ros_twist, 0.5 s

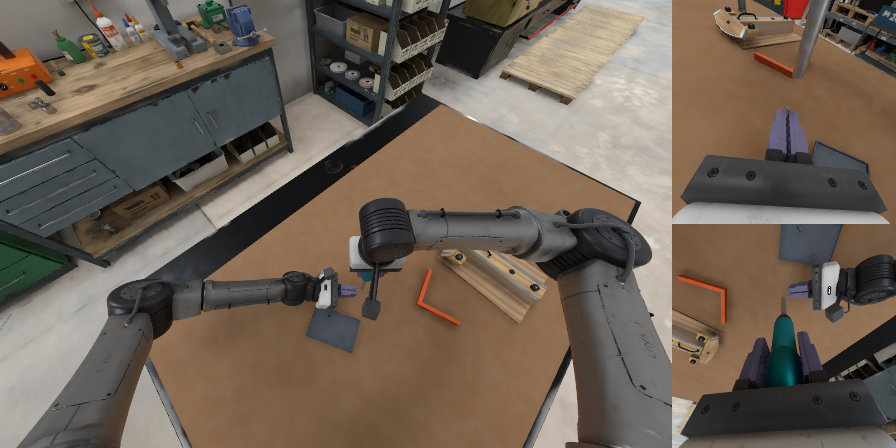R 389 -73 301, 3 0 -100, -1 100 -1, 34. L 390 -47 77, 0 -96 -26, -100 0 0, 2. Base. Head 0 60. Camera 227 0 764, 50 0 -87, 0 -100 0

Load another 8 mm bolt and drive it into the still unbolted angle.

right_twist: {linear: {x: 0.001, y: 0.016, z: -0.038}, angular: {x: 0.01, y: 0.01, z: 0.00}}
right_gripper: {position: 0.000}
left_twist: {linear: {x: 0.000, y: 0.000, z: 0.000}, angular: {x: 0.00, y: 0.00, z: 0.00}}
left_gripper: {position: 0.000}
cmd_vel: {linear: {x: 0.000, y: 0.000}, angular: {z: 0.000}}
head: {pan: 0.00, tilt: 0.00}
